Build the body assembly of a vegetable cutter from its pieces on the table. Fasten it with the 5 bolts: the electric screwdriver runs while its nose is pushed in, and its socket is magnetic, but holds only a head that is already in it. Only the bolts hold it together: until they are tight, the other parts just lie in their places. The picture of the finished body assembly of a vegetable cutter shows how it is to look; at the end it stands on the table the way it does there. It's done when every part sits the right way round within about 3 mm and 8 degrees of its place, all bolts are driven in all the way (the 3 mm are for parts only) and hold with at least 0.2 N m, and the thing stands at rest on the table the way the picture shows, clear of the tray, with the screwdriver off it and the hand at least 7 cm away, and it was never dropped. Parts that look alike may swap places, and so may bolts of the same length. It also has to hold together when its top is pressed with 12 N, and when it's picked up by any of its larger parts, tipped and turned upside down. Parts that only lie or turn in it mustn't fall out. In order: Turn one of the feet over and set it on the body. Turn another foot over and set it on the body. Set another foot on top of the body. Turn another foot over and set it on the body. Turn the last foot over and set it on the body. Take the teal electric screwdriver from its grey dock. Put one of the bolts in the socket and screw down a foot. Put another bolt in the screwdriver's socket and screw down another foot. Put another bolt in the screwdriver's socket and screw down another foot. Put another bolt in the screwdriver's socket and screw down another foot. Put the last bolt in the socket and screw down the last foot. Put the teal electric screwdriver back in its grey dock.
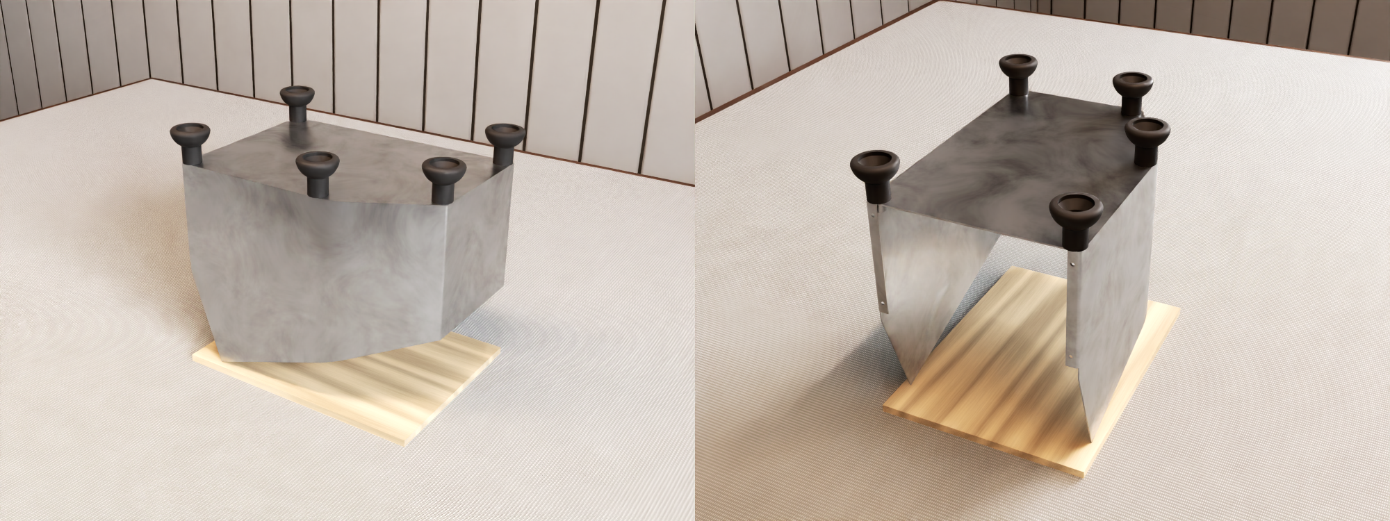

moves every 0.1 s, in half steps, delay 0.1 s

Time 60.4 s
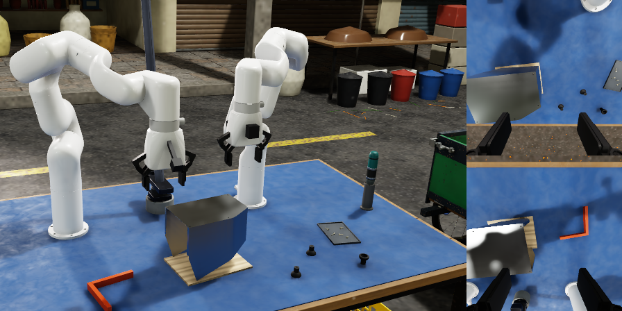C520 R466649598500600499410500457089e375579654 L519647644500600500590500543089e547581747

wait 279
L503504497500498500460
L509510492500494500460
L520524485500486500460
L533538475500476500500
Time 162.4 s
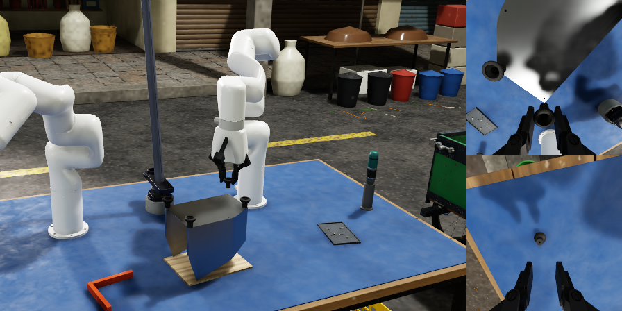C520 R348694521503600501474499596034e383596615 L509661649499600500406499533029e522581754

R493550492
R503528497
R502512501
hold
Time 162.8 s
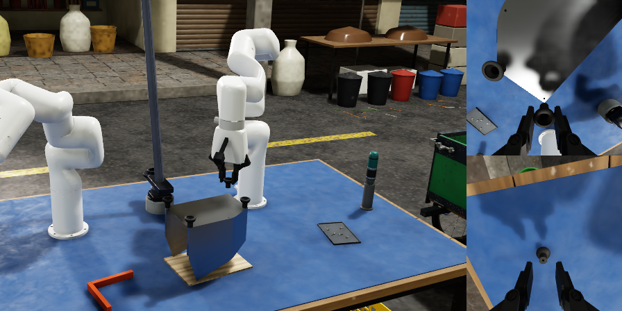C520 R345702520499600500473500596034e383600610 L509661649499600500406499533029e522581754

hold
hold
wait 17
R501504498 L500504500
R504512498 L500512500
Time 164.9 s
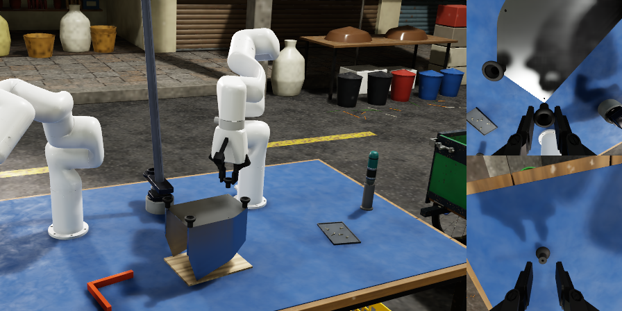C520 R346703520499600500473500596034e383600611 L509661649499600500406499533029e522581754

R507524498e509512489 L500520500
R507536501 L500526500
R504540501 L498524499
R498530499 L498520499
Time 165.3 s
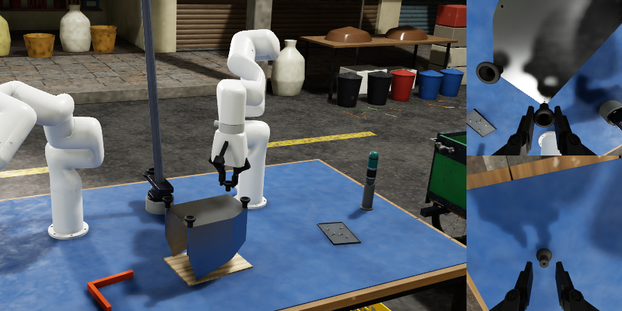C520 R347707519499600500473500596034e385602609 L509665649499600500406499533029e523580753

R498518499 L498510499
R501508498
L500500500
hold
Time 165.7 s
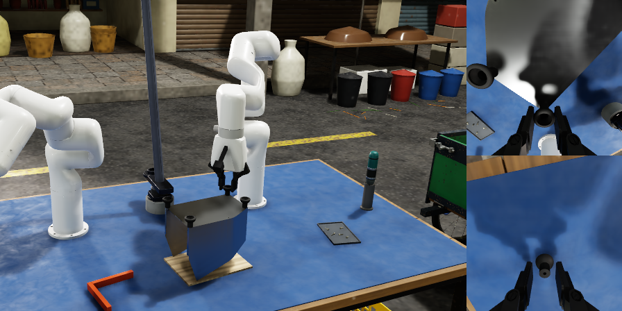C520 R347711519499600500473500596034e384604607 L508667649499600500406499533029e523580752

R500500500500500500466 L500500500500500500515
L500500500
hold
hold
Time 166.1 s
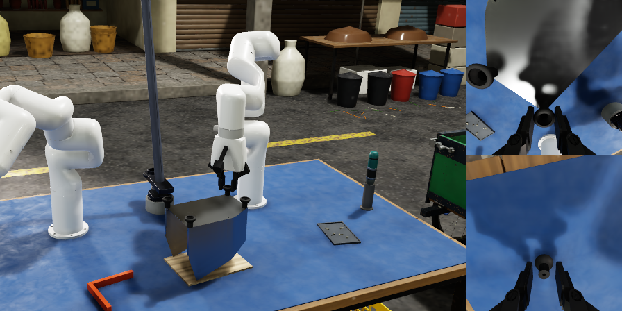C520 R347712519499600500473500596034e384604607 L508667649499600500406499533032e523580752

hold
hold
hold
hold
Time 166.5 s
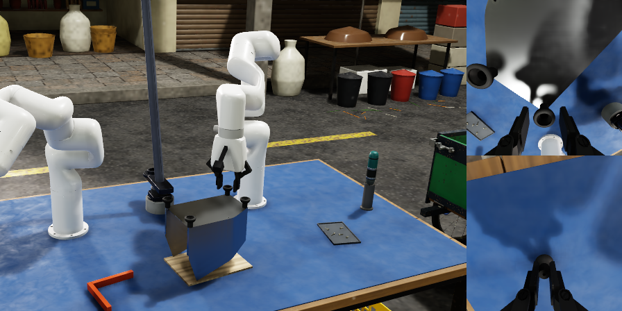C520 R347712519499600500473500596015e384604607 L508667649499600500406499533044e523580752

hold
hold
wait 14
R500498500 L500498500
R500488500 L500488500
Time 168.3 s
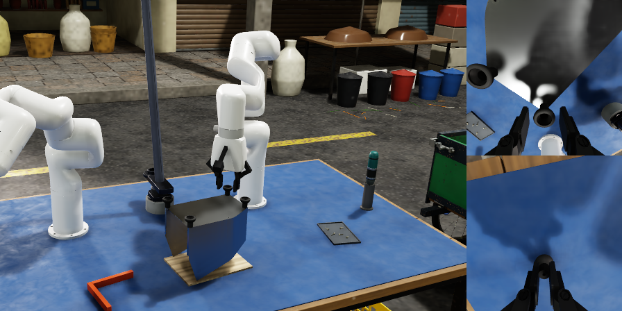C520 R347712519499600500473500596014e384604607 L508667649499600500406499533044e523580752

R502472501 L501474498500498500505
R512450507501502496500 L501458493495496509500
R527434517505508491500 L497452487491494518500
R551436536510514485500 L495456483489490527497
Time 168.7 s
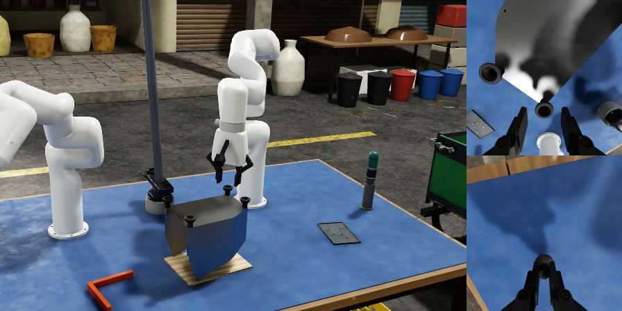C520 R349705521501600500474500597014e384601609 L509661648495600498405496532049e523581754

R574448555513518477500 L494468479488488531500
R588460563517520473500 L496478479487488536500
R589458561519522474500 L492482481487490536500
R589458564521522474500 L492484481488488537500
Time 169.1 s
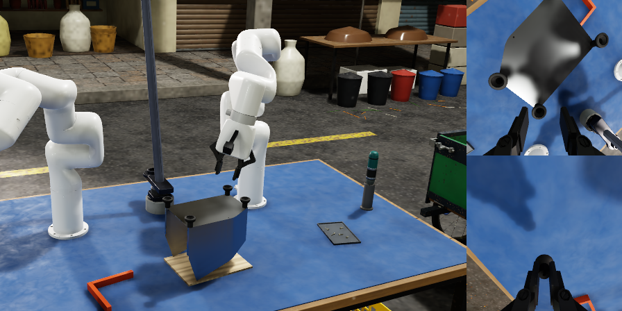C520 R363694531517598508487494599014e385593618 L507655644474596487406478526045e524582757

R593460567521520474500 L492488481488488537500
R593462567521520474500 L494488479488488537500
R593460567521520474500 L494488479488490537500
R586460562523520475500 L494486479491490537500
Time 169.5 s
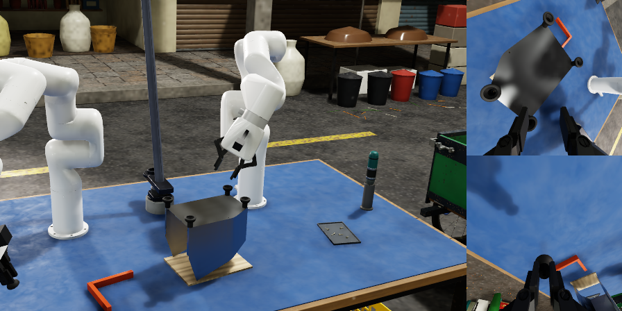C520 R384685546538591518501480598014e384586630 L505652639450583476414454521045e527582759

R592460561524518476500 L495486478491490537500
R592460561524518476500 L492486478491490539500
R588462560526518477500 L492488481493492538500
R586462562526518477500 L495486481493492538500
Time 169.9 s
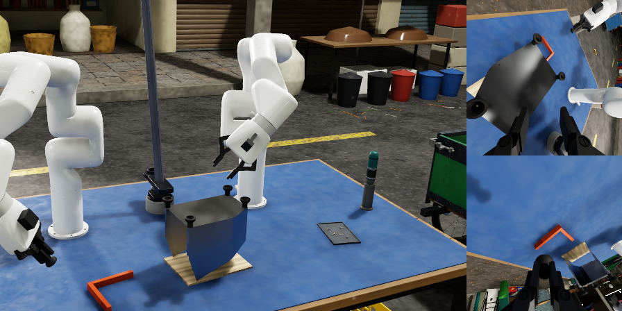C520 R400678557553581525509466594014e384583636 L504649635434568469425436518045e530581757

R591462563526516477500 L494486479493492538500
R588460563528516479500 L496488479493492538500
R588456563529514477500 L495486483493494538500
R587454565529512480500 L495486483494494539500
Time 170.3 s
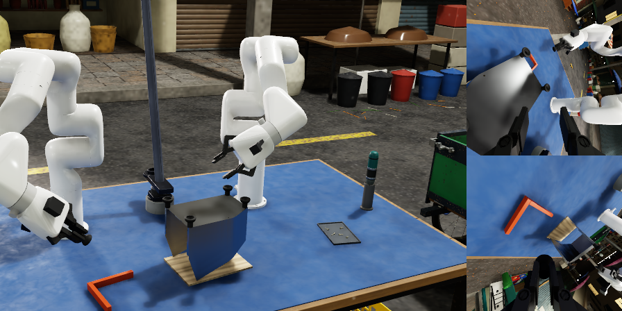C520 R419670570567567532513447584014e383581644 L503646631421547462443420518045e532580753

R585456566530512478500 L495484481493496541500
R588460566530512478500 L495486478493496541500
R586460562532512479500 L496486479494496539500
R586460559531510481500 L497486482496498537500
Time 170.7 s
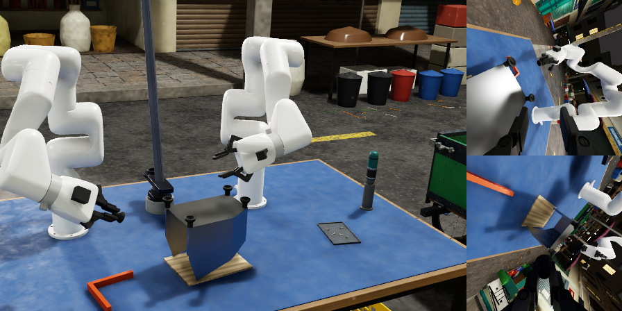C520 R437661583579549538510429570014e382579651 L502643627412522457467408521045e534579746

R586460562531510481500 L495486483495500535500
R585460563532508479500 L497490487496500525500
R585458563532508479500 L499494492496500517500
R585462563532506482500
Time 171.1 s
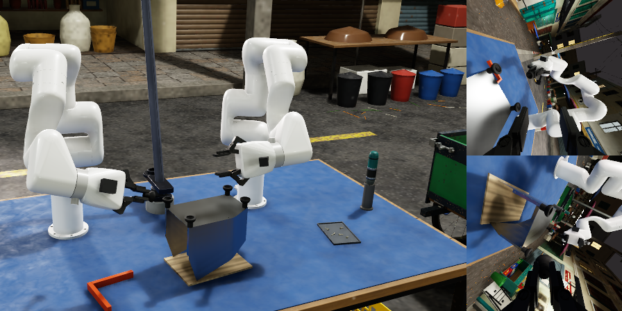C520 R455653596586529542503414552014e381578657 L501641624410503456486404523045e535578736

R588460560532506482500
R589460562533504481500
R586460559531504481500 L500500500
R578472553521502486500
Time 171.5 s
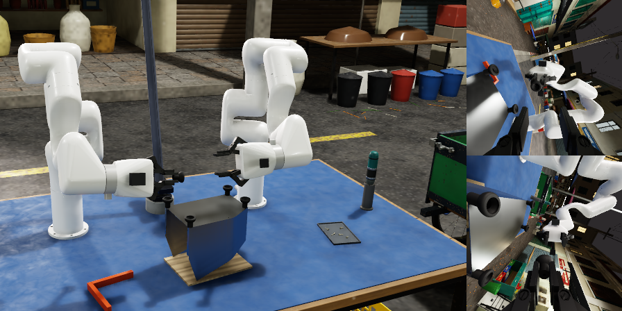C520 R472644609590508543493405531014e381578660 L501641624410500457488404524045e535578734

R571486542511502493500
R554498528
R533500516
R515500507
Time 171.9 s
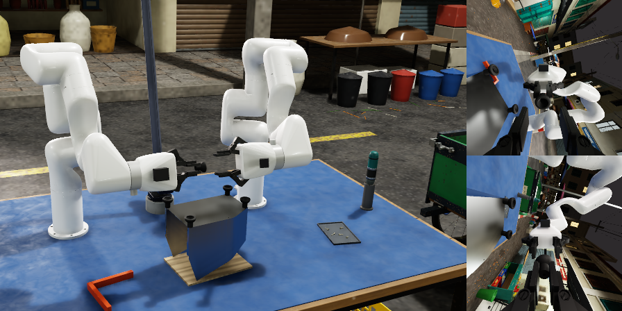C520 R485641617590500543489403523014e382578661 L501641624410500457488404524045e535578734

hold
hold
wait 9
L497500497
L491502495
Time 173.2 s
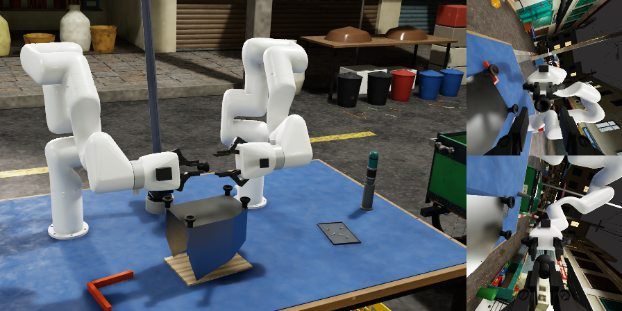C520 R487641617590501543489403524014e382578662 L501641624410500457488404524045e535578734

L482502493502500501500
L472502490
L467502486
L472502487
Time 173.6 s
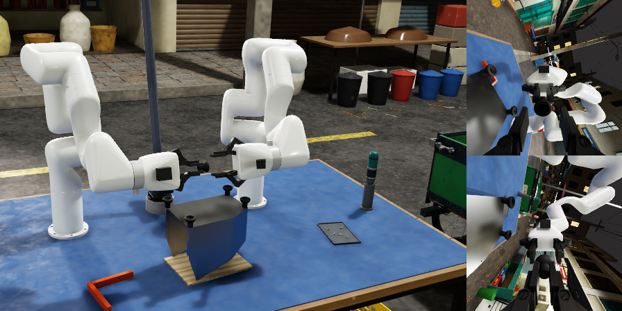C520 R487641617590501543490403524014e382578662 L498641623410500457489403523045e534578733

L483502492
hold
hold
hold
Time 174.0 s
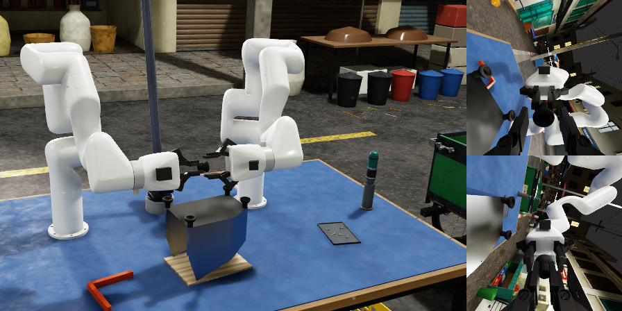C520 R487641617590501543490403524014e382578662 L494641621410500457489403523045e534578732

L500500500500500500460
L500500500500500500460
L500500500500500500460
L500500500500500500460
L500500500500500500465
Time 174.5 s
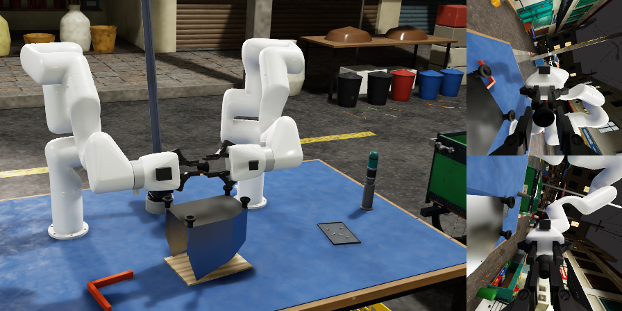C520 R487641617590501543489403524014e382578662 L494641621410500456489403523030e534578732

hold
hold
hold
hold
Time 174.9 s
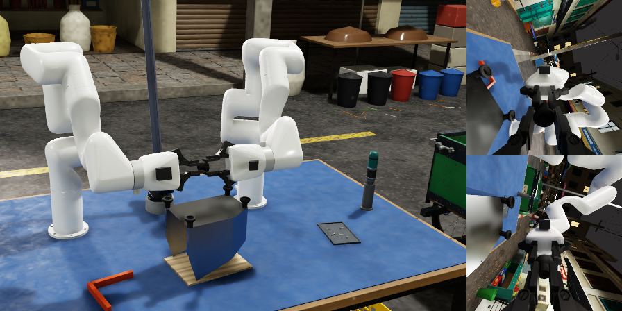C520 R487641617590501543489403524014e382578662 L494641621410500457489403523029e534578732

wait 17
R501502498500500500522
hold
hold
R500498500
hold
